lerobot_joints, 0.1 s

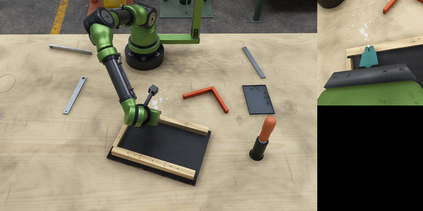R joints 31 59 48 82 -55 111 4, 370 33 62, -61 22 -76, 34 94 0, 2. Camera 1101 52 983, -64 1 -77, 1 100 0
{"j1.pos": 31.0, "j2.pos": 58.5, "j3.pos": 48.3, "j4.pos": 82.1, "j5.pos": -54.8, "j6.pos": 111.0, "j7.pos": 3.6, "grip.pos": 2}

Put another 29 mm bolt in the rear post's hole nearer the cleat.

{"j1.pos": 31.0, "j2.pos": 58.7, "j3.pos": 48.2, "j4.pos": 82.2, "j5.pos": -54.7, "j6.pos": 110.6, "j7.pos": 3.8, "grip.pos": 0}
